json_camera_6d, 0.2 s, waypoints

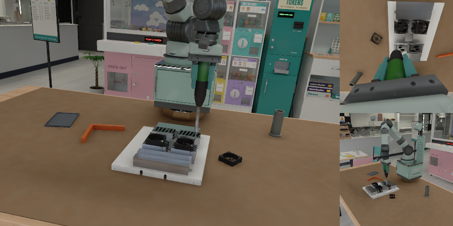R 97 -88 846, -7 94 34, -100 -7 -2, 37. Camera 428, 7 -94 -33
{"arm": {"position": [0.097, -0.088, 0.846], "rotation": [-0.007, 0.337, -0.942, -0.998, -0.067, -0.016], "gripper": 0.037}}

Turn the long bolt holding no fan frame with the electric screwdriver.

{"arm": {"position": [0.096, -0.090, 0.845], "rotation": [-0.496, 0.258, -0.829, -0.866, -0.222, 0.448], "gripper": 0.000}}
